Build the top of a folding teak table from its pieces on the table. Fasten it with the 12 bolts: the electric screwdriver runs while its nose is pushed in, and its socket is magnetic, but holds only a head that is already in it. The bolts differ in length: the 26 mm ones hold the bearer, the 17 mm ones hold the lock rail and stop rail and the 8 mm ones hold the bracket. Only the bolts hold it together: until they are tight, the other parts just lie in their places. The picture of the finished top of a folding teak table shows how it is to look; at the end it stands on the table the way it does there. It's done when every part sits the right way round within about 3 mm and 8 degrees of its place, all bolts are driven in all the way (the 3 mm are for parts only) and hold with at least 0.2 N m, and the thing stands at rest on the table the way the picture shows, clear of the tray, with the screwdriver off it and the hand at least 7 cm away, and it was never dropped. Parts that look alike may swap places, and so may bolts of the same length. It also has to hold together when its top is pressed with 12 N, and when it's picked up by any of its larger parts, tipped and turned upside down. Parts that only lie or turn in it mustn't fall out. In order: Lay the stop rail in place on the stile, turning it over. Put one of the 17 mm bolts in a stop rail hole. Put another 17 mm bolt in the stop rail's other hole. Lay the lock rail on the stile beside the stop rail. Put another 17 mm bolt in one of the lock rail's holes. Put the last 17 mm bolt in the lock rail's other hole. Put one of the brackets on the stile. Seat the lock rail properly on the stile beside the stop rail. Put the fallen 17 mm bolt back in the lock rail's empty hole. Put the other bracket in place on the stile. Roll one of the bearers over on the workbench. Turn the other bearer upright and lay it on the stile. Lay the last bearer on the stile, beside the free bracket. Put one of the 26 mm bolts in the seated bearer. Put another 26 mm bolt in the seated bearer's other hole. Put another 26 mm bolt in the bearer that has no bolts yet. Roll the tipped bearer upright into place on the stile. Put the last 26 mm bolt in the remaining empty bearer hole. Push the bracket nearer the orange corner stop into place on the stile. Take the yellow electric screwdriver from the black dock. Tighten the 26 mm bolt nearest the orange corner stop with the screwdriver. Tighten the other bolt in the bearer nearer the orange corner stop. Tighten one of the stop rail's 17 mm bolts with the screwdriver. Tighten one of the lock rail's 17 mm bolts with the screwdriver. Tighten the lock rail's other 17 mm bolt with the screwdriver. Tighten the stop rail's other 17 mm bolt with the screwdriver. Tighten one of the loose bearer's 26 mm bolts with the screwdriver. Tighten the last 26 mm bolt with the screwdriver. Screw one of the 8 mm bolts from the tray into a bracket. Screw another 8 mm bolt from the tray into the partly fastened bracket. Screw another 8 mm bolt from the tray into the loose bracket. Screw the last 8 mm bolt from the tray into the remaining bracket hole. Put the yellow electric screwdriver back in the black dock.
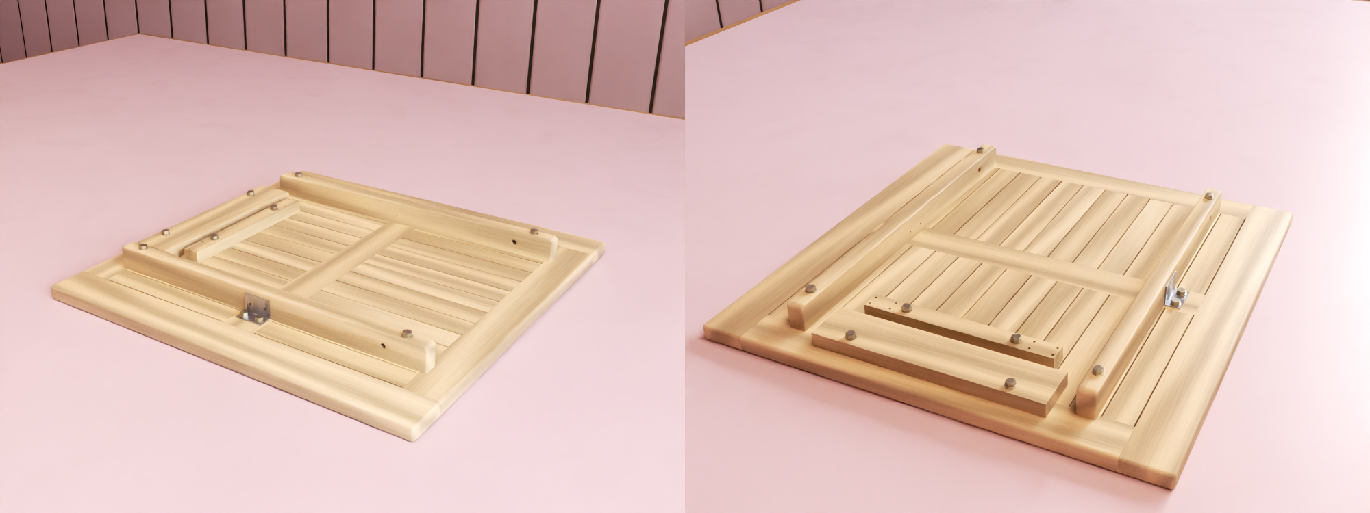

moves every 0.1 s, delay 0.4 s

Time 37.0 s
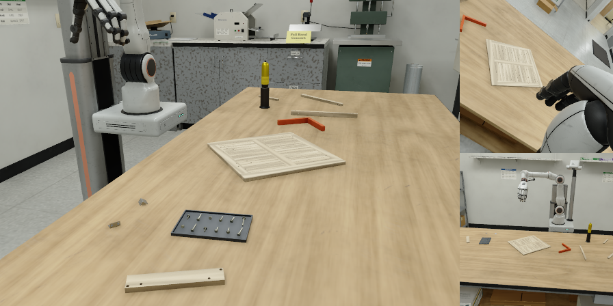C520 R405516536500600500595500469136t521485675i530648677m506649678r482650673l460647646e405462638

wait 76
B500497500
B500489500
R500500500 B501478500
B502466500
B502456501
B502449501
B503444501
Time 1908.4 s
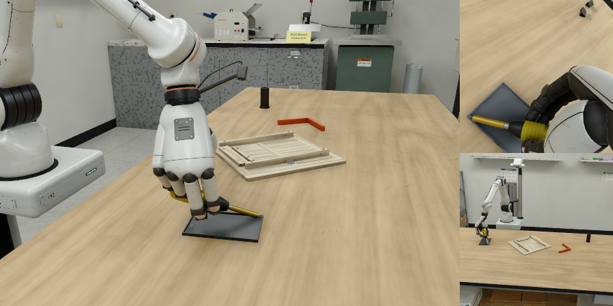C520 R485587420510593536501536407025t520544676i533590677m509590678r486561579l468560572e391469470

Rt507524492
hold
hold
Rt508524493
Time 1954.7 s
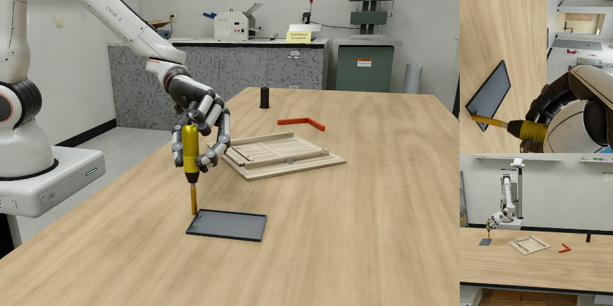C520 R477570431478560423596498471027t522542676i533591678m509589678r486561579l468560572e378464486

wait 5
R501498499
R502498499
R503498500
R503498500
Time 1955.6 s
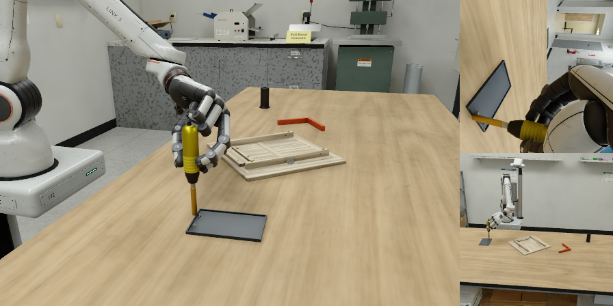C520 R477570431478560423596498471027t522542676i533591678m509589678r486561579l468560572e378464486

R503498500
R503499500
R503499500
R503499499
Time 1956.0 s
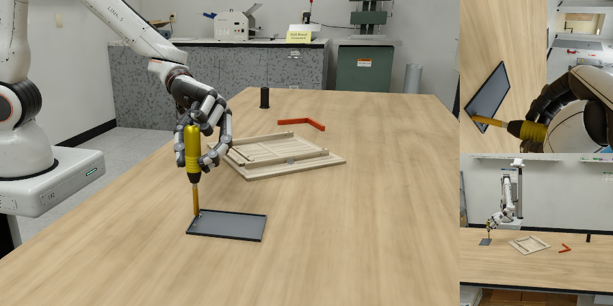C520 R478570431478560423596498471027t522542676i533591678m509589678r486561579l468560572e379464486

R503498499
R503498499
R502499498
R502499497
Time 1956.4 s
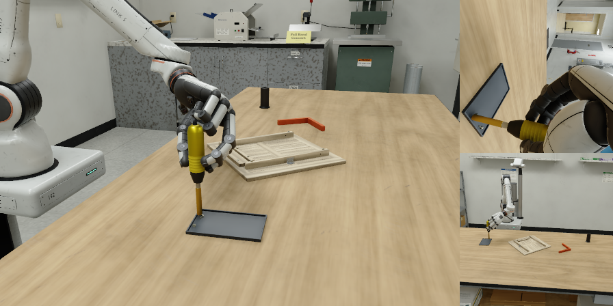C520 R480570431478559423596499471027t522542676i533591678m509589678r486561579l468560572e380464486

R502499498
R502498498
R502498497
R502499497
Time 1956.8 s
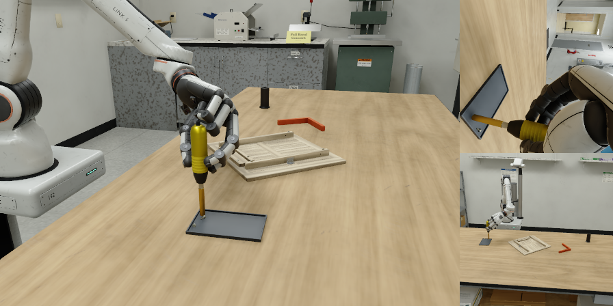C520 R482570430477560423596499471027t522542676i533591678m509589678r486561579l468560572e381465486

R501499497
R501499496
R500498496
R500499496
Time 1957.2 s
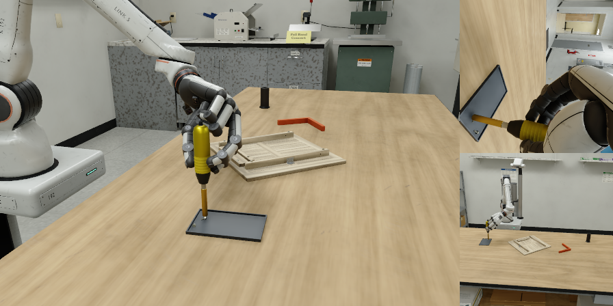C520 R483570429478560423596499471027t522542676i533591678m509589678r486561579l468560572e382465486

R500498497
R500499497
R500498496
R499499496
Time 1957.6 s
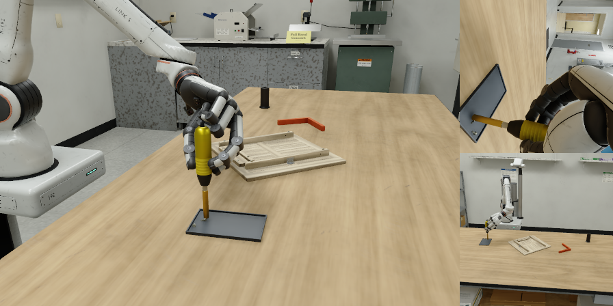C520 R484570427477560423596499471027t522542676i533591678m509589678r486561579l468560572e383465485

R499499496
R498498496
R498498496
R498499497
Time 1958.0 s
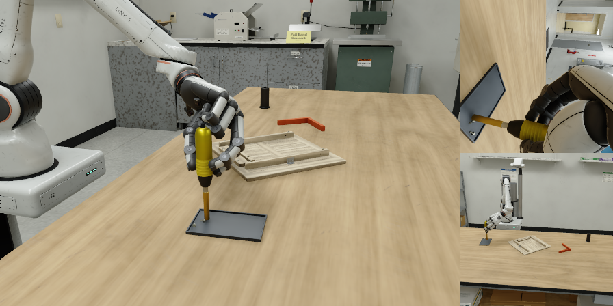C520 R484570426478560423596499471027t522542676i533591678m509589678r486561579l468560572e384465485

R498499497
R497498497
R498497498
R499495499
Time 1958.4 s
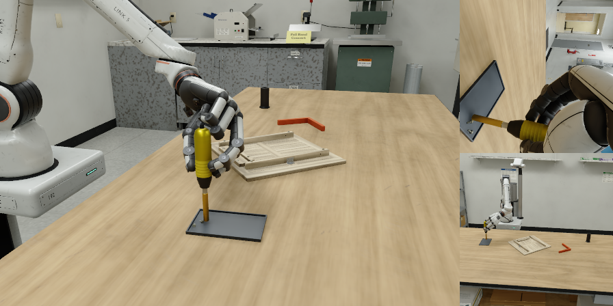C520 R484570424478560423596498471027t522542676i533591678m509589678r486561579l468560572e383465485

R499491500
R499489500
R499492500
hold
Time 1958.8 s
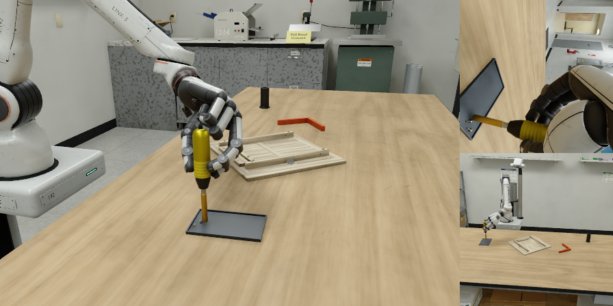C520 R483570423478560423596498471027t522542676i533591678m509589678r486561579l468560572e383465484

hold
hold
hold
hold
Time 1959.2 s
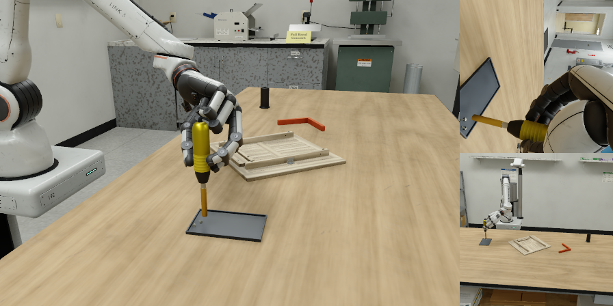C520 R483566423478560423596498471027t522542676i533591678m509589678r486561579l468560572e381464485

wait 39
Rt500512497l501499501
R500498499501501501500t501519495i499491498m499491496r500500501
R501498497501503503500t501524493i499488497m499488495
R503498494502505506500
R505499492504506508500t501524493i498487497r500501499
R507499490506508510500
R507499489507509511500
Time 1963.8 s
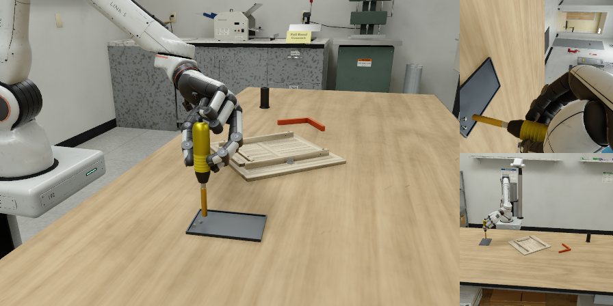C520 R483566423476560424595500470026t522543676i534591678m509589678r486561580l469559573e381464484

R507499488509508511500
R507500487510506511500
R507501487511505510500i498487496
R506502488512504509500
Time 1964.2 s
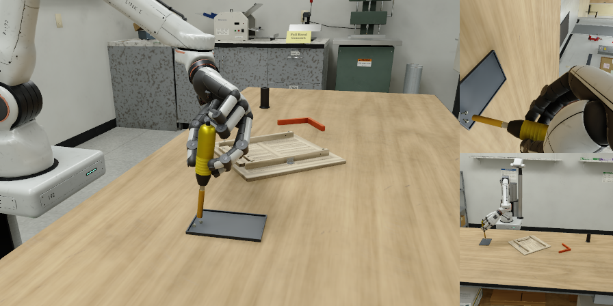C520 R485567419460560431590515460025t522544676i534591678m509589678r486561580l469559573e389467483

R506501487514503508500
R506502486515502507500
R506503486516500505500
R505503487516499504500
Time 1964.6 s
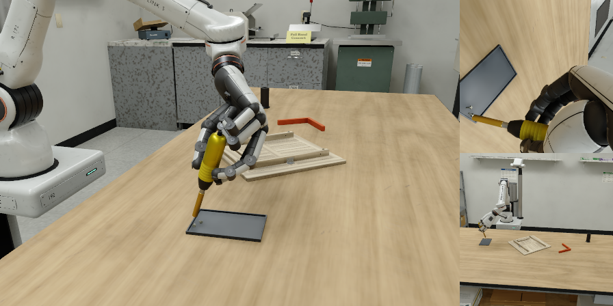C520 R487568414443562446582537456025t522544676i533591678m509589678r486561580l469559573e401472479

R504502487516498502500
R504503487516497500500
R503504487516496498500
R503504488516496497500
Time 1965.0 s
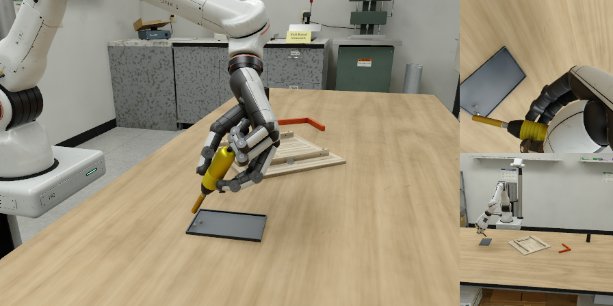C520 R490570410435566463576555466025t522544676i533591678m509589678r486561580l469559573e409478471

R503504488515495496500
R503505488515494494500
R502505489514493492500
R501505489513493491500
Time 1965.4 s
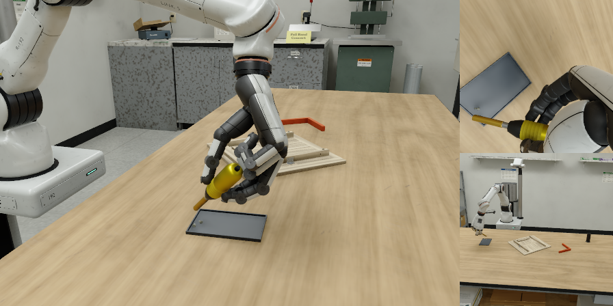C520 R492573405436574477577562484025t522544676i533591678m509589678r486561580l469559573e414484463

R501506489511493490500
R500507490510493489500
R500507492509494490500
R500507494507496492500
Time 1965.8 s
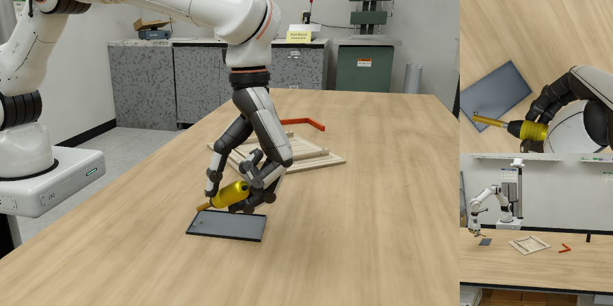C520 R494575401444582487582557504025t522544676i533591678m509589678r486561580l469559573e414488455

R500506496504498494500
R499503498502499497500
R499501500
R499500501500500499500
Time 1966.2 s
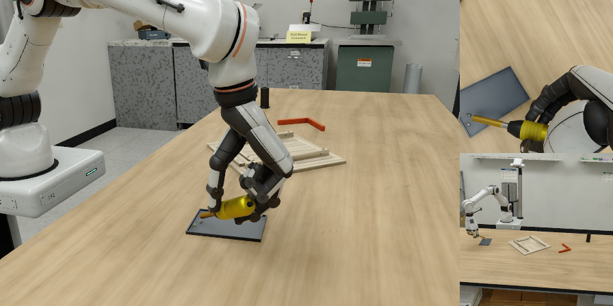C520 R496580397459591496588541523025t522544676i533591678m509589678r486561580l469559573e412489448

hold
hold
hold
R499498500
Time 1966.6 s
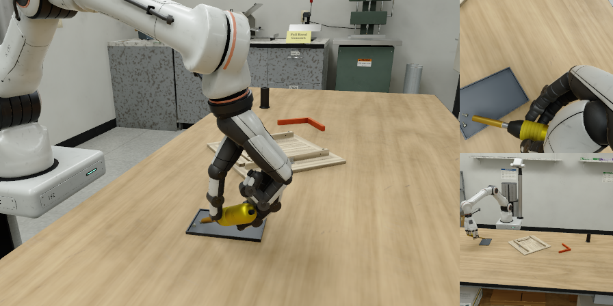C520 R496582396463593498590537525025t522543676i533591678m509589678r486561580l469559573e411490446

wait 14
Rt502524492
hold
hold
hold
hold
Ri498486496
hold
hold
hold
hold
hold
Rm500489496
hold
hold
Ri498486495
hold
hold
hold
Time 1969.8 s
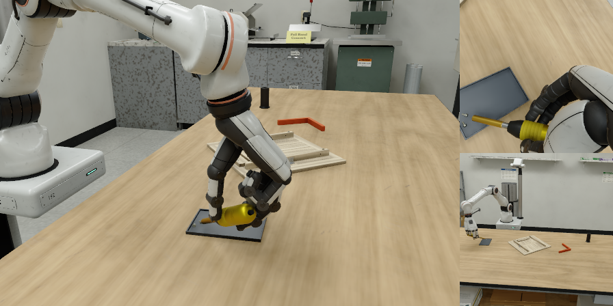C520 R496582396463593498590536525025t522544676i533591678m509589678r486561580l469559573e411489447

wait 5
Rt503524493
hold
hold
hold
R500499500501500501500
R501503499504500503500
R502507497507500504500
R502510497508500504500
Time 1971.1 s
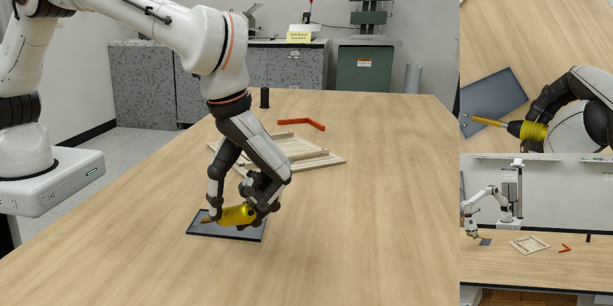C520 R496582396463593498590536525025t522543676i533591678m509589678r486561580l469559573e411489447

R501509497508500504500
R500507499505500503500
R500505501502500502500
R499502502
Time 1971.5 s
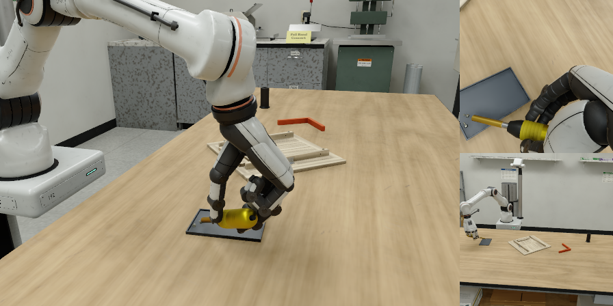C520 R496584396460592503588538527025t522543676i533591678m509589678r486561580l469559573e414494443

R499502501500500500500
R499501501
R500501501
hold
